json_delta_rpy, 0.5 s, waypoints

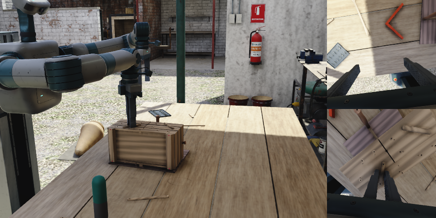R 542 -98 926, 0 -1 -100, 64 -77 0, 16. L 468 323 1016, 0 0 -100, -1 -100 0, 128. Base. Camera 962 -1292 1329, -23 94 -26, 97 23 -2

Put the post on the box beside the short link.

{"right": {"position": {"x": 0.2, "y": 0.1, "z": 36.7}, "rotation": {"roll": 0.3, "pitch": -0.3, "yaw": 0.0}, "grip": 0.28}, "left": {"position": {"x": 0.0, "y": -0.2, "z": 0.1}}, "base": {"forward": 0.0, "left": -0.1, "turn_left": 0.0}}
